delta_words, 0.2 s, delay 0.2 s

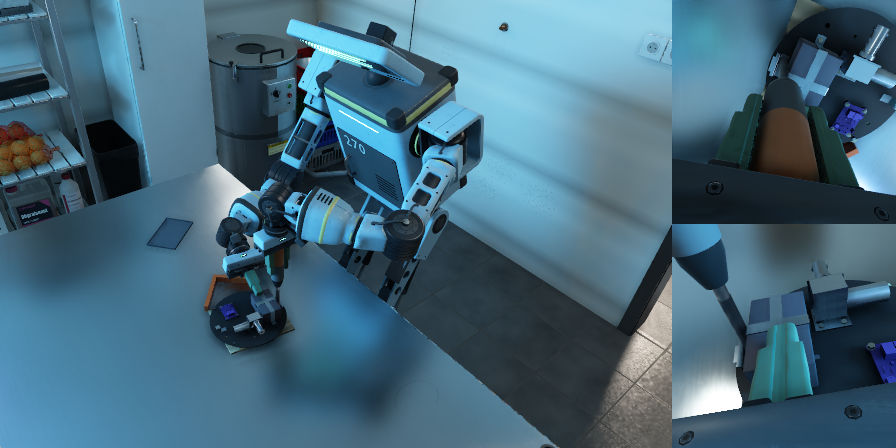R -162 1047 1079, 48 31 -82, -86 -2 -51, 0. L -105 943 1065, 0 100 -1, -78 -1 -63, 34. Base. Camera 1113, 3 60 80, 100 -5 0

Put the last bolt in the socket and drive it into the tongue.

R right 1 down 27 away 4 tipaway 4 tipleft 1 open 1 L left 1 near 2 tipaway 0 close 34 B500500500
